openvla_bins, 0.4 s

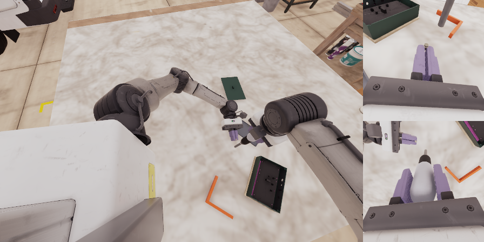R 263 42 414, 19 34 92, 41 82 -39, 34. L 279 91 639, 7 96 -28, -100 6 -3, 2. Base. Camera 1455, 0 -42 -91

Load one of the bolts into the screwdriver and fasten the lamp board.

128 128 128 128 128 128 37 130 152 120 128 127 124 8 128 128 128
